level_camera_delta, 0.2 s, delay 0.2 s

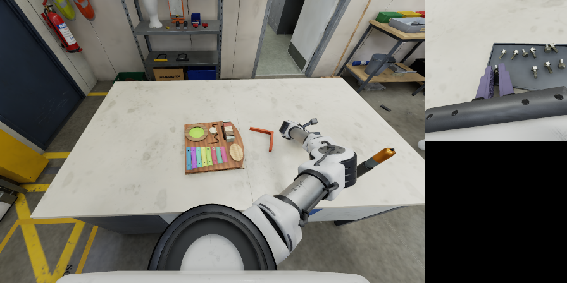R 527 657 565, 79 53 31, 36 -1 -93, 11. Base. Head 0 52. Camera 678, 0 79 62, 100 0 0

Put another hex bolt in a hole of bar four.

R502500501500500500497 B500500500 E500500
